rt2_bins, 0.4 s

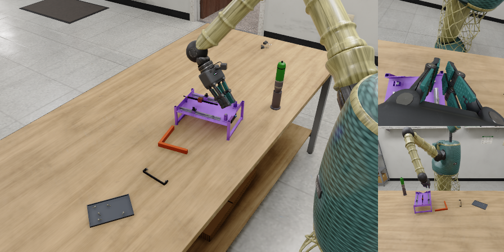R 464 -521 177, -56 38 -74, 59 81 -4, 17. Base. Camera 414 646 946, 14 -78 -61, -99 -15 -3

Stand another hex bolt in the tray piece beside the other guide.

0 155 146 139 87 120 75 216 128 128 128
